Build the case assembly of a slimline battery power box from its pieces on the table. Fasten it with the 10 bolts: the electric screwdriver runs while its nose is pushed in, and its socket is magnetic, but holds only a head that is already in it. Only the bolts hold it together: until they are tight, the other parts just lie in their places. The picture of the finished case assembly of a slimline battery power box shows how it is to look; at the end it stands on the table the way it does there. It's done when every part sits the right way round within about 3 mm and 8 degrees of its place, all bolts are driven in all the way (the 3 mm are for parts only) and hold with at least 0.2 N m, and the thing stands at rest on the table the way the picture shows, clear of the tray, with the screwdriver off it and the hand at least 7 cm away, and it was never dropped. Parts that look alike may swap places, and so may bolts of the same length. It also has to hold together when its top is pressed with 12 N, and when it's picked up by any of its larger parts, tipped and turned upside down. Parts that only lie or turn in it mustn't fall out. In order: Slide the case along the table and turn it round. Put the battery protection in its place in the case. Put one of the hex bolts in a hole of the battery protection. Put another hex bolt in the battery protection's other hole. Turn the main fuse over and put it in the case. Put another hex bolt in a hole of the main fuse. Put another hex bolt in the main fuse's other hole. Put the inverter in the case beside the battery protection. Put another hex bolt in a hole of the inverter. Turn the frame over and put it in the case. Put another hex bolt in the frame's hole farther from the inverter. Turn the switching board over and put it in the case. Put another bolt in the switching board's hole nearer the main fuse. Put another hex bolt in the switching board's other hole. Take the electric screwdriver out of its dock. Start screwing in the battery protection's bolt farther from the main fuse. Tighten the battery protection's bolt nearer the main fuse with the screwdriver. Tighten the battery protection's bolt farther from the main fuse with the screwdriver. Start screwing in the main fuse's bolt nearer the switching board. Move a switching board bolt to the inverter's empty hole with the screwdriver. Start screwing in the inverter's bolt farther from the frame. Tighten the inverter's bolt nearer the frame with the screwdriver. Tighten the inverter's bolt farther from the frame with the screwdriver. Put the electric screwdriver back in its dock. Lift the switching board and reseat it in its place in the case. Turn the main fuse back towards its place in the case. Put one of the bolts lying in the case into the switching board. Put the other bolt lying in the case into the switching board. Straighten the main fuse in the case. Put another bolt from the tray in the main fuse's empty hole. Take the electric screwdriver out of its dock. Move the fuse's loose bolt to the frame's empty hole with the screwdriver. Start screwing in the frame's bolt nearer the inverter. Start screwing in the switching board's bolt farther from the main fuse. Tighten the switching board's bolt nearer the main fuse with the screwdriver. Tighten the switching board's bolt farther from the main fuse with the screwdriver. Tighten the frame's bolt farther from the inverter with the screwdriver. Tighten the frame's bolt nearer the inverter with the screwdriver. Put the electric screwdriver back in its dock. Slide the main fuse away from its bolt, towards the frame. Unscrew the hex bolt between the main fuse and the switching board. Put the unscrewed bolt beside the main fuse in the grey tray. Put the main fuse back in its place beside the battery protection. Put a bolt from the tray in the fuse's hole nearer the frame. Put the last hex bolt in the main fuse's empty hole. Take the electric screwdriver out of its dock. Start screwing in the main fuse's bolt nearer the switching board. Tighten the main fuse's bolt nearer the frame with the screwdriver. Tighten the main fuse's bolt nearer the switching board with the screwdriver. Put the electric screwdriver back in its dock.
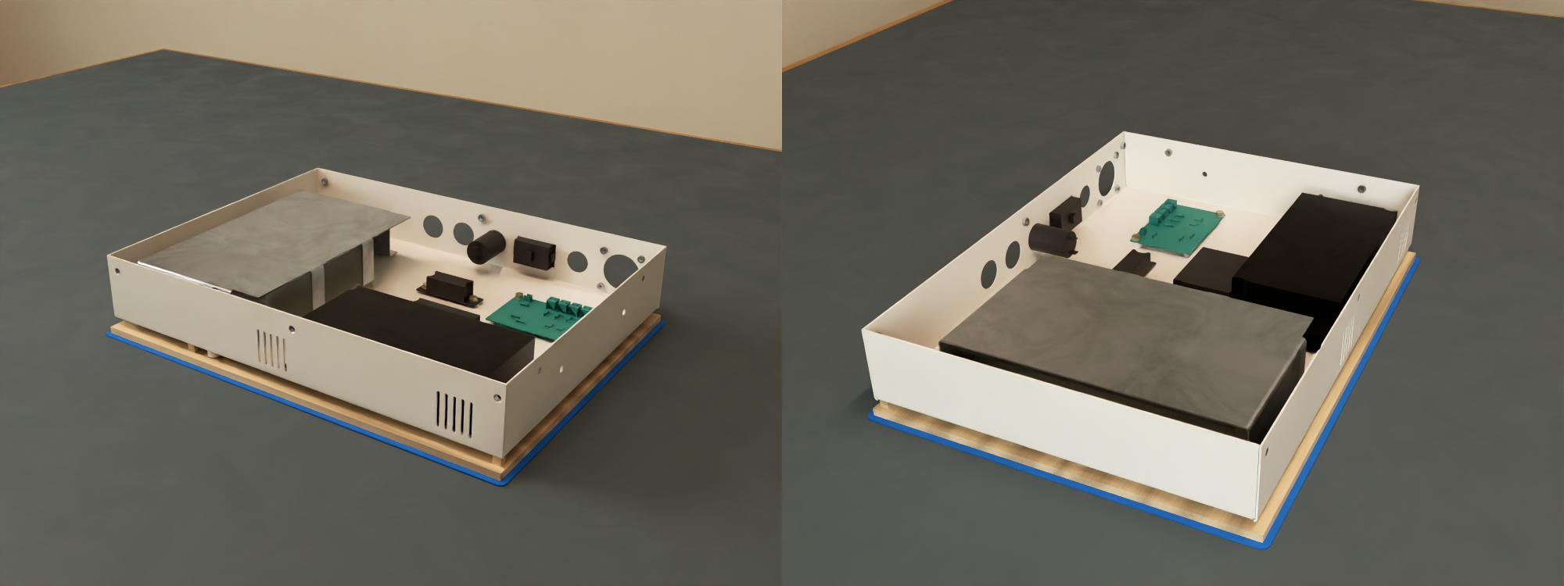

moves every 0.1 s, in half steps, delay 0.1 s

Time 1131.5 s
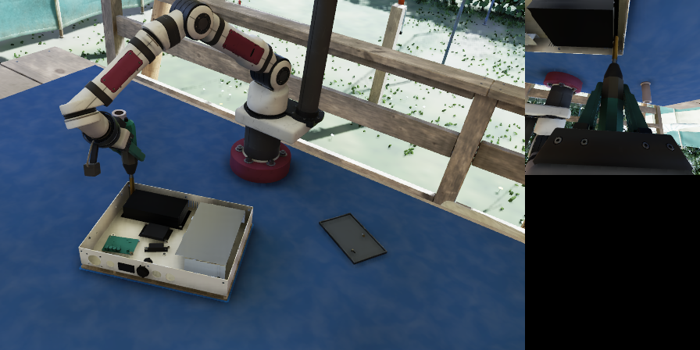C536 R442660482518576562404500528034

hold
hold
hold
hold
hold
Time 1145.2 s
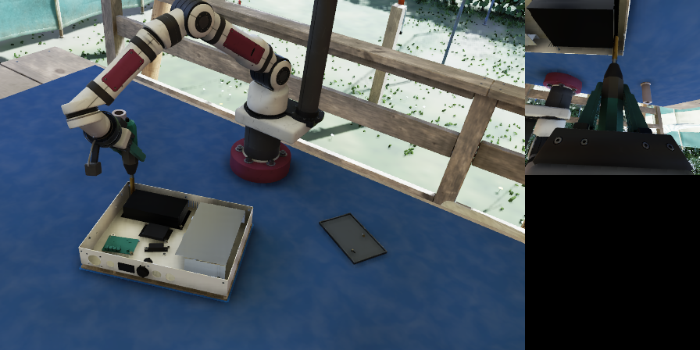C536 R442661482518577562404500528034

R500496500
hold
R501496498
R500500500
R500502500
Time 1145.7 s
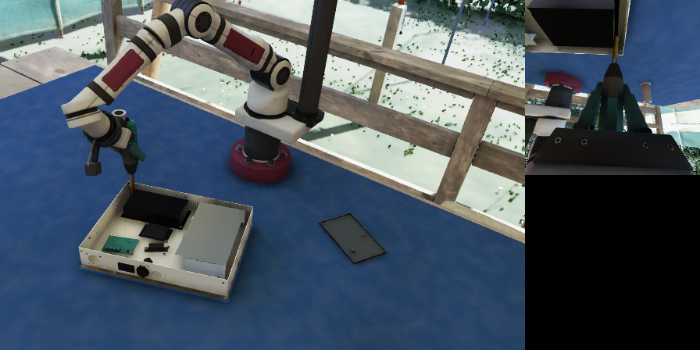C536 R442660482518577562404500528034

hold
hold
hold
hold
hold
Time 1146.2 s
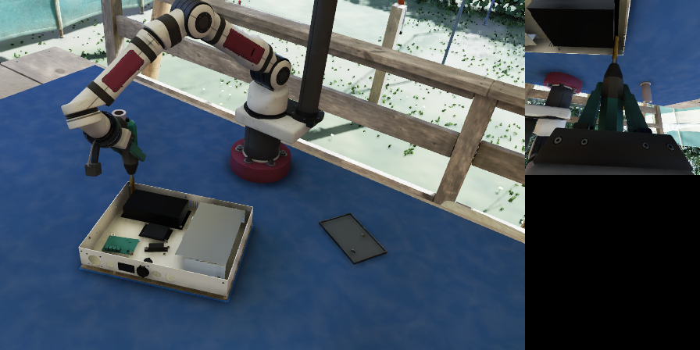C536 R442661482518576562404500528034

hold
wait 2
R500498500
R500496500
hold
hold
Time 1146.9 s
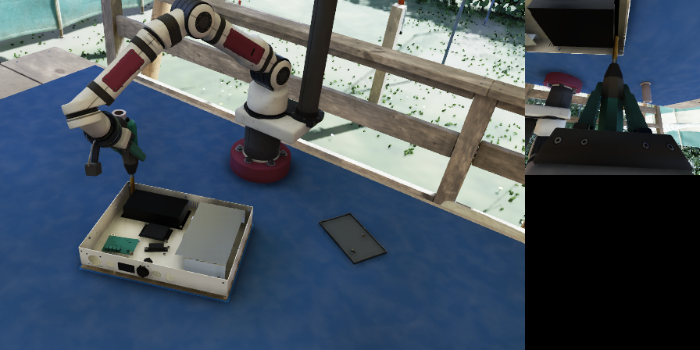C536 R442660482517577562404500528034

R500500500
R501502498
hold
hold
R500500500
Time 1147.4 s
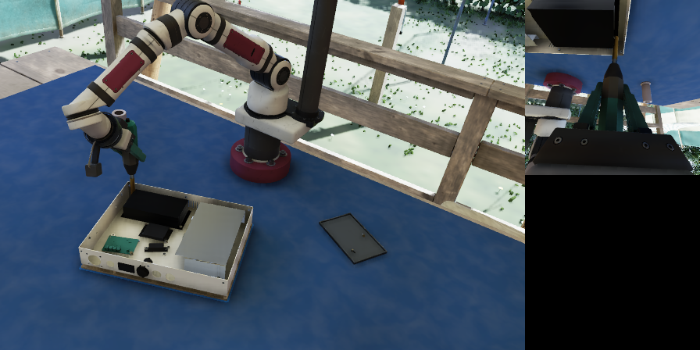C536 R442661482517576562404499528034

hold
hold
hold
hold
hold
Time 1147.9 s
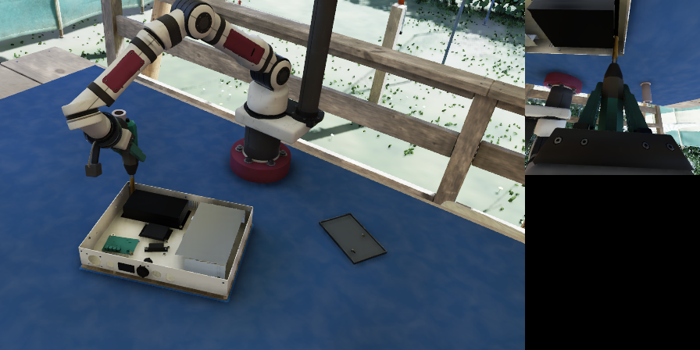C536 R442661482517576562404499528034

hold
hold
hold
hold
hold
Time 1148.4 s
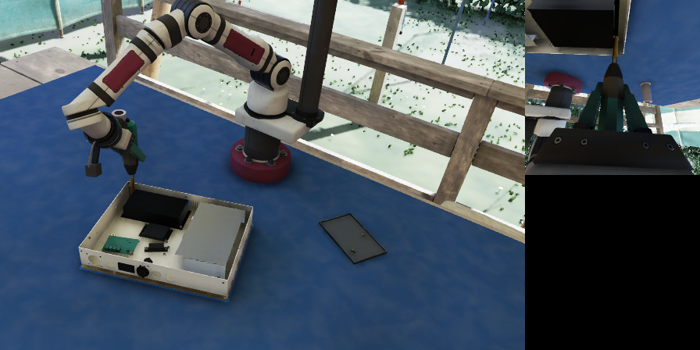C536 R442661482517576562404499528034

hold
hold
hold
hold
hold
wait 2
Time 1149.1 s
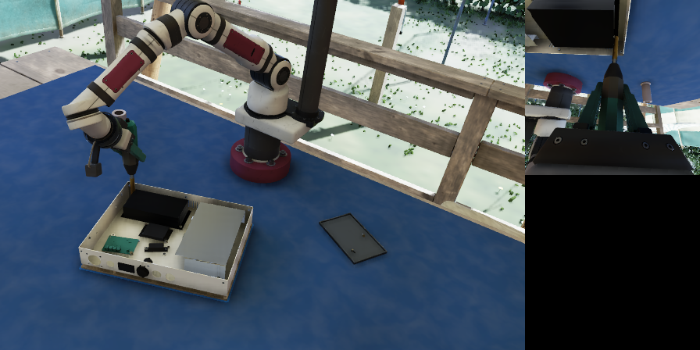C536 R442661482517576562404499528034

hold
hold
hold
hold
hold
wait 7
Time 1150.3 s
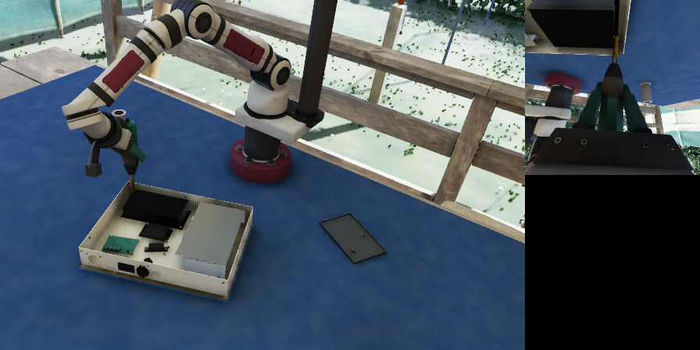C536 R442661482517576562404499528034

hold
hold
hold
hold
hold
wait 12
